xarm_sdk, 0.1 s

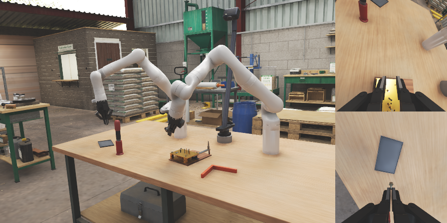R 489 -632 935, -7 12 -99, -96 26 10, 3. L 469 -76 932, -34 -52 -78, -93 5 37, 22. Camera 1568 829 1297, -75 -63 -18, -64 77 -5
right.set_servo_cartesian([488.5, -631.9, 935.4, 174.3, 5.4, -106.0])
right.set_gripper_position(28)
left.set_servo_cartesian([468.7, -75.6, 931.9, 154.6, -29.9, -79.8])
left.set_gripper_position(219)

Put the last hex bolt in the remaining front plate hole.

right.set_servo_cartesian([488.5, -603.6, 970.3, 173.9, 9.8, -89.0])
right.set_gripper_position(3)
left.set_servo_cartesian([486.7, -103.8, 941.2, 144.0, -34.8, -68.0])
left.set_gripper_position(194)
